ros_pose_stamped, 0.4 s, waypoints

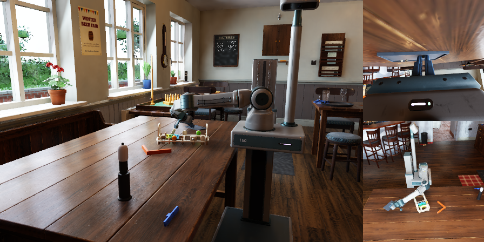R -359 -504 18, -74 29 -61, -36 -93 0, 6. Base. Camera 1532 97 444, -92 -33 -19, -34 94 0
pose: {position: {x: -0.3586, y: -0.5036, z: 0.0182}, orientation: {x: -0.882, y: 0.167, z: 0.434, w: 0.082}}
gripper: {position: 0.0063}
base: {forward: 0.0000, left: 0.0000, turn_left: 0.000}

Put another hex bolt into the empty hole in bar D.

pose: {position: {x: -0.3581, y: -0.5032, z: 0.0216}, orientation: {x: -0.883, y: 0.168, z: 0.431, w: 0.084}}
gripper: {position: 0.0055}
base: {forward: -0.0001, left: 0.0000, turn_left: 0.000}
